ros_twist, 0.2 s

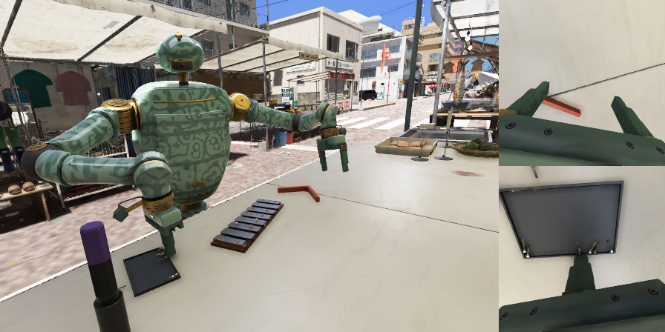R 520 -234 20, -1 7 -100, -99 -16 0, 0. L 504 412 103, 21 0 -98, 96 -18 20, 105. Base. Camera 1112 -370 374, -81 53 -25, 56 83 -5

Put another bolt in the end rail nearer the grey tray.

right_twist: {linear: {x: -0.003, y: -0.009, z: -0.003}, angular: {x: 0.00, y: 0.00, z: 0.00}}
right_gripper: {position: 0.000}
left_twist: {linear: {x: 0.000, y: 0.000, z: 0.000}, angular: {x: 0.00, y: 0.00, z: 0.00}}
left_gripper: {position: 0.105}
cmd_vel: {linear: {x: 0.000, y: 0.000}, angular: {z: 0.00}}
